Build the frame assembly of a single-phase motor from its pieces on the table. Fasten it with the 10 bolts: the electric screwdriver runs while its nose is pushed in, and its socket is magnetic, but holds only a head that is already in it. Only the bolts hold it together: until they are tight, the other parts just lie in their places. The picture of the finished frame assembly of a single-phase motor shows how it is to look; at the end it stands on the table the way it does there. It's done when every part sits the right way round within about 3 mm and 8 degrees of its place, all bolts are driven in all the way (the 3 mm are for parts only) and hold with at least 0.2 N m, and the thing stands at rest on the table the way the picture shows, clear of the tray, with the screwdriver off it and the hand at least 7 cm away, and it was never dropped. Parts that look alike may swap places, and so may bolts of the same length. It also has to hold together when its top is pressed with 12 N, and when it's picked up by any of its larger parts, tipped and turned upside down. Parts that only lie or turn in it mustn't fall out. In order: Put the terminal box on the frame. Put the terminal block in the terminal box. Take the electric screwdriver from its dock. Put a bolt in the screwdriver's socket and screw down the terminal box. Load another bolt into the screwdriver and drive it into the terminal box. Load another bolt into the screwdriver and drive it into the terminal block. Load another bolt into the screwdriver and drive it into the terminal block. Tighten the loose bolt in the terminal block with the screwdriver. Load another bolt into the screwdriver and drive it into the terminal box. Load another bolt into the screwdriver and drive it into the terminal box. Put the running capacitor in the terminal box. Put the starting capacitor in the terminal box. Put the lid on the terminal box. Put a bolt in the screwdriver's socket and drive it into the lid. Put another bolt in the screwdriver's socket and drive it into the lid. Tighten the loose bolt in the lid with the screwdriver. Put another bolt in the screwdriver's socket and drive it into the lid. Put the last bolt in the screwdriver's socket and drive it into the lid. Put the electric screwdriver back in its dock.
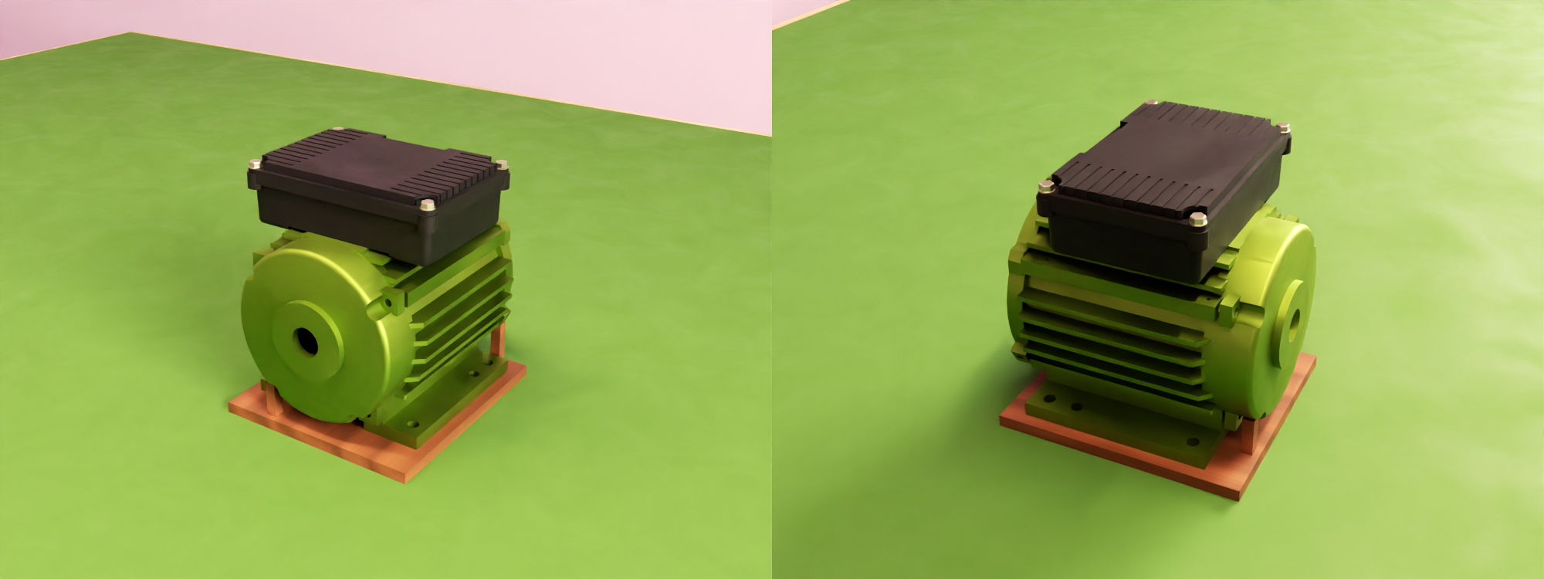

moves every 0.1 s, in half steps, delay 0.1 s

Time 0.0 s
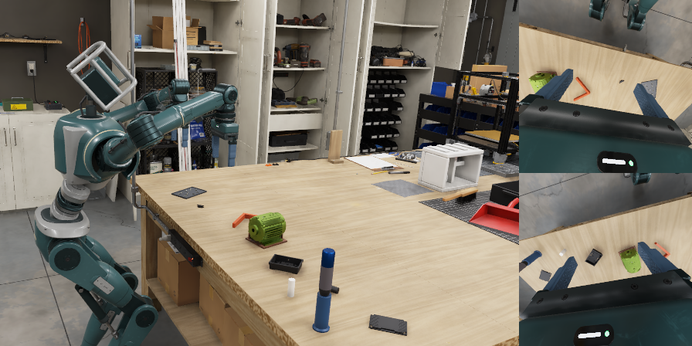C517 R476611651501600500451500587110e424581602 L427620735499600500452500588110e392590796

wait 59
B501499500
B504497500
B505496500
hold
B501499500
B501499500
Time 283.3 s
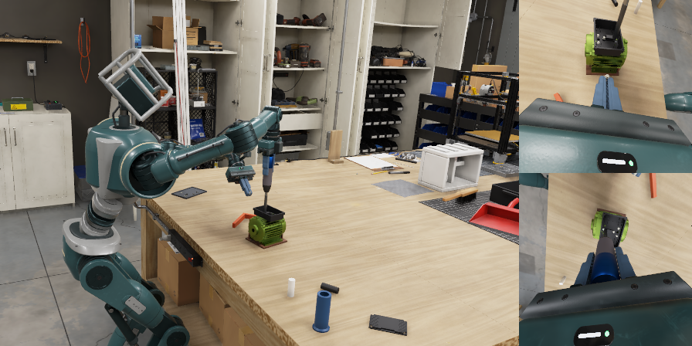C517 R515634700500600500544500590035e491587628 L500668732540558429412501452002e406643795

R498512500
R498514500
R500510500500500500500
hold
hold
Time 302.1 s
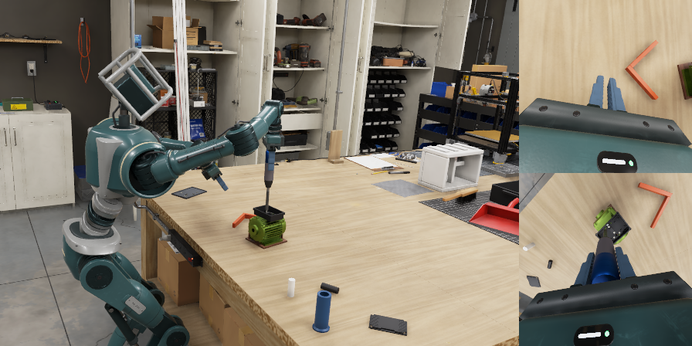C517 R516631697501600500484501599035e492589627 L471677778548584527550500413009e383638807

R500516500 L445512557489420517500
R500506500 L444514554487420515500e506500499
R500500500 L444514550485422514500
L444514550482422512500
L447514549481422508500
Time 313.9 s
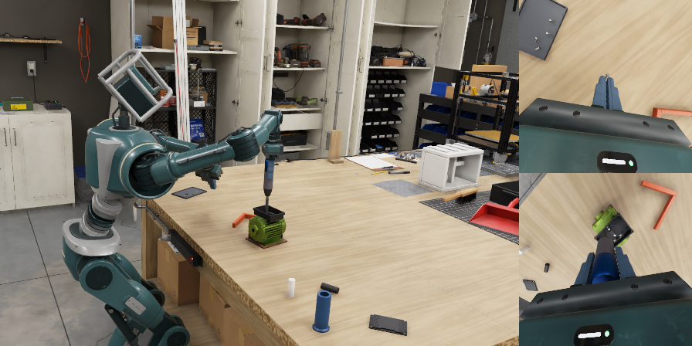C517 R516636697502600500484500599035e493592626 L463680786528582549586500450002e388634806

L557488444517574486500
R500510500 L558486440514574482500
L556486438512574481500e485492505
L554488439510574479500
L554490439505574478500
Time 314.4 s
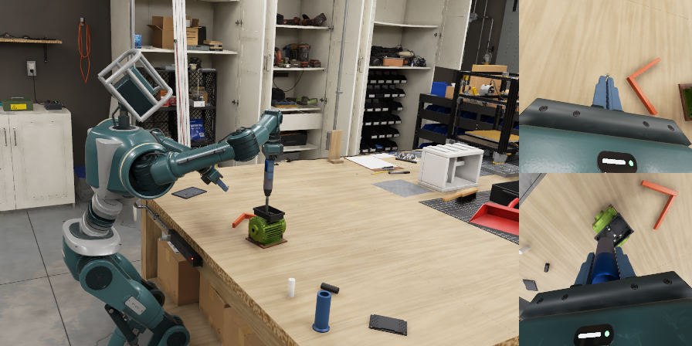C517 R516636697502600500484500599035e493592626 L478676769567569526535501406002e386633807

L551490437503574477500
L548486438499572478500
L545486435497574478500
L542486433493574479500
L533488447492558481500e526456498
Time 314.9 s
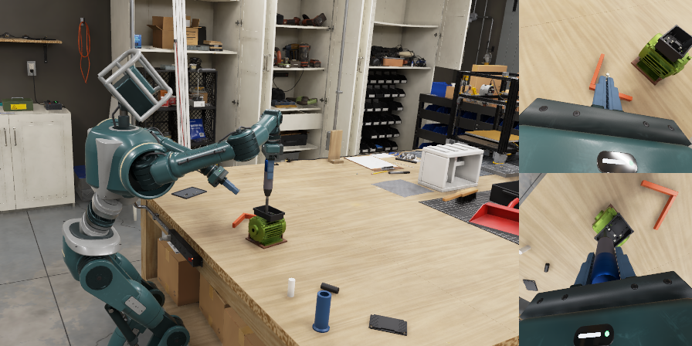C517 R516636697502600500484501599035e493592626 L492672749579552468462501408002e385631808

L521490473493534489500
L513494483497520495500
L510498488497514497500
L510498488497514497500e521468493
Re500504500 L510498490497514497500e519478494
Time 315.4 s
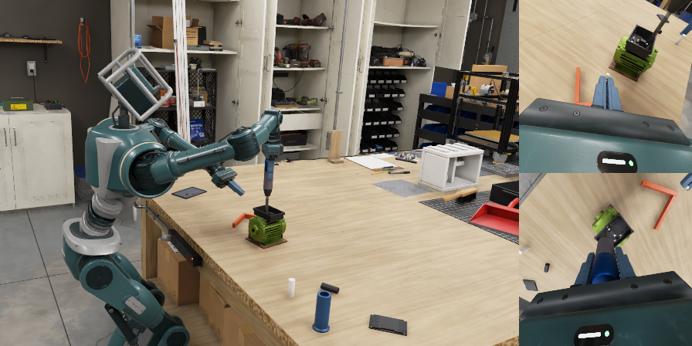C517 R516636697502600500484501599035e493591626 L494671744575547453447500415002e391620807

L512498489499514496500
L510500488497516497500e500544498
L509494486497516497500
L510496481497520495500
L516496472494532493500
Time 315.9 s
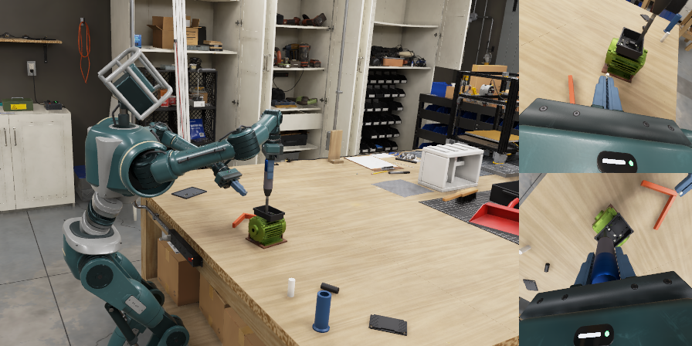C517 R516636697502600500485500599035e493591626 L497670740568543441434501424002e392629805

L520494463490544490500
L519492465490542490500
L514492472490532492500
L508494482495522495500
L506498488497514497500
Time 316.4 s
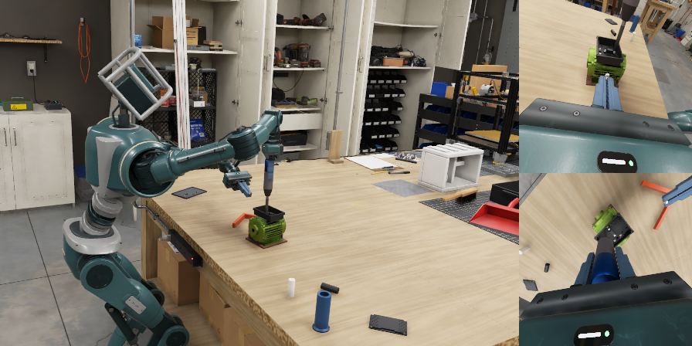C517 R516636697502600500485501599035e493591626 L500668732548533419414500449002e401645797

hold
hold
hold
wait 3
R500498500 L500500500
R502482502
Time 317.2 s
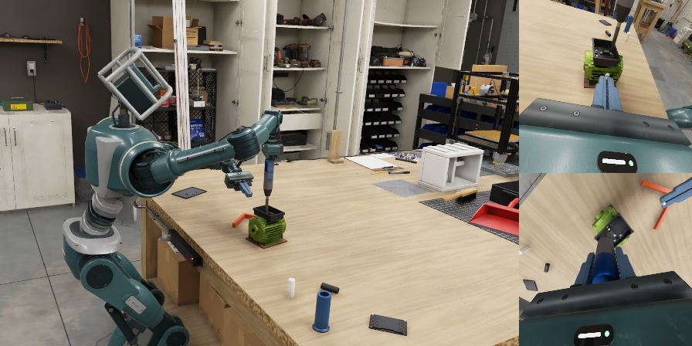C517 R516636697502600500485501599035e493591626 L500668731546532417413501451002e402645796

R500458502
R498428502
R489424515
R483436533
R474458557
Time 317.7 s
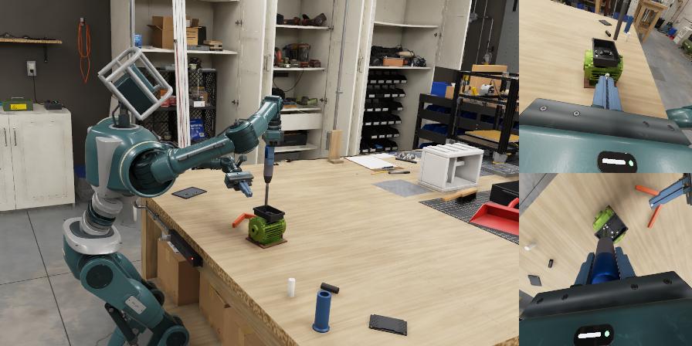C517 R514621701501600500485500599035e491585631 L501668731546532418413501451002e402645796

R467478579
R461490589
R459492589e477488581
R461494583
R468494575
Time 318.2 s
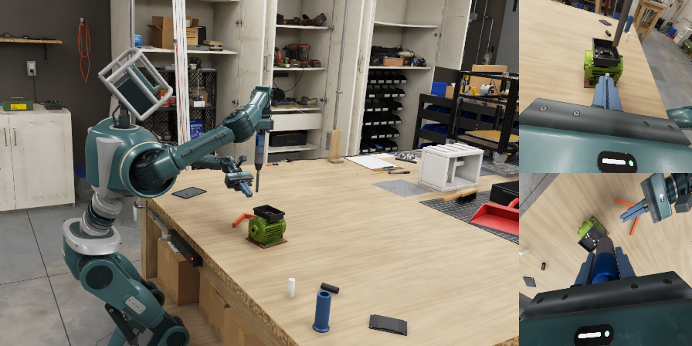C517 R504618723501600499485501599035e487582652 L501668731546532417413501451002e402646796

R476494557
R484496538
R489496523
R493496514
R495498507
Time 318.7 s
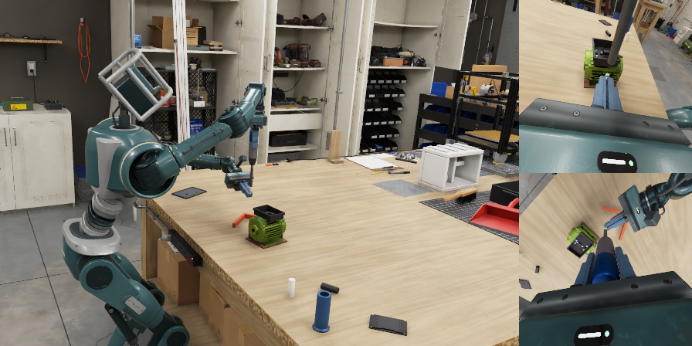C517 R500617733501600500485501599035e483582662 L501668731546532418413501451002e402646796

hold
R500498500
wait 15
R500506498
R499516496
R499520496
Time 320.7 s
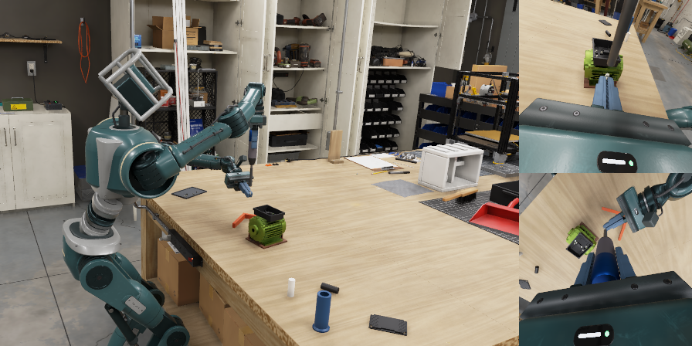C517 R500619733501600500484500599035e484583661 L501668731546532418413501451002e402646796

R502516498
R500510498
R500508498500504500500
R500506498500544500500
R500504500500586500500e493488497
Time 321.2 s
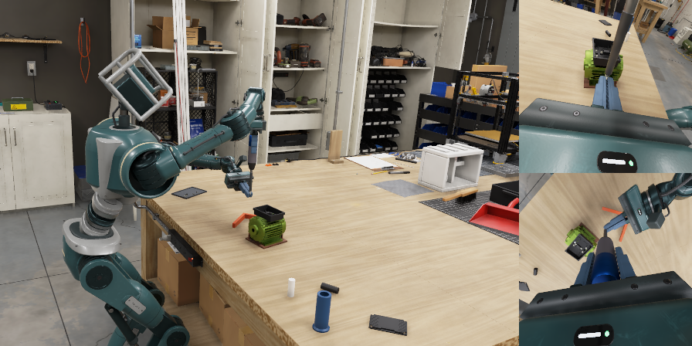C517 R500623733501600500489500599035e485584660 L501668731546532418413501451002e402646796

R500500500500586500500 L500498500
R500498500500556500500
R500498498500490500500
R500498500500422500500
R500498500500388500500
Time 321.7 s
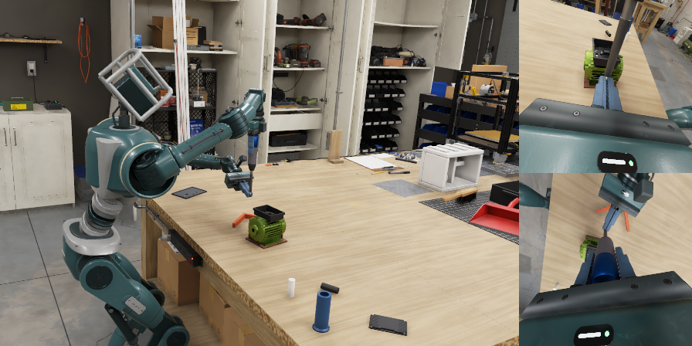C517 R500623733501600500513500599035e484583660 L501667731546532418413501451002e402646796

R500498500500382500500
R500498500500384500500e504508501
R500498500500394500500
R500498500500472500500
R500498498500560498500
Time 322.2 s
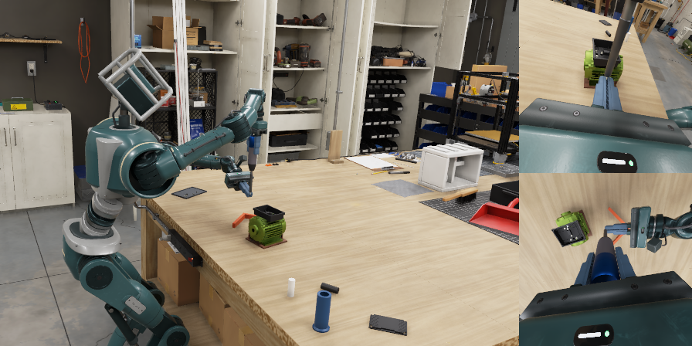C517 R500623733501600501432500574035e486586660 L501667731546532418413501451001e402646796

R500496498500606498500
R500496500500616500500e490482500
R500496500500618500500
R498496500500612500500
R498496500500574500500
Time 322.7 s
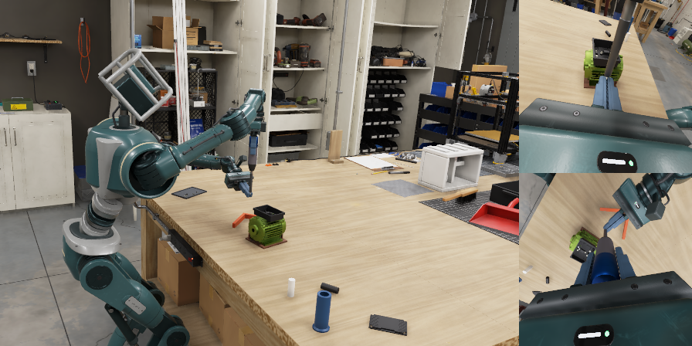C517 R500623733501600499532500595035e484582660 L501667731546532417413501451002e402646796

R500494500500530500500
hold
hold
hold
hold
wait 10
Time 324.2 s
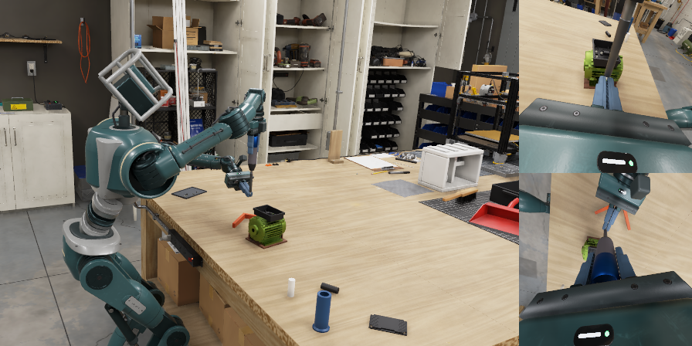C517 R500623733501600499544500590035e484582660 L501667731546532417413501451002e402646796

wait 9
R500498500
R500500500 L500502500500502502514
L500504498500502502508
L500502498500500500500
hold
hold
hold
